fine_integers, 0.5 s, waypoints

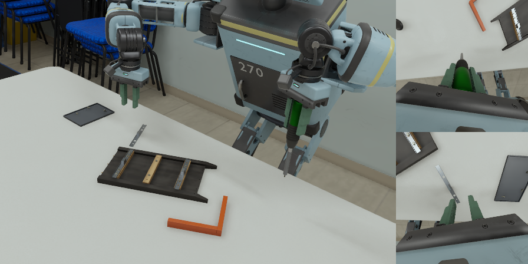R 423 -299 863, 0 0 -100, 27 -96 0, 30. L 431 266 1014, 0 0 -100, -33 -94 0, 31. Base. Camera 1245 589 1461, -70 -51 -50, -63 77 8
42340,-29939,86277,31111,4352,15,2969,43072,26649,101362,-30976,5229,59,3117,0,0,0

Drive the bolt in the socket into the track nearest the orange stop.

42331,-30013,86255,31121,4353,20,2912,43058,26560,101473,-30962,5224,43,0,150,-4620,17
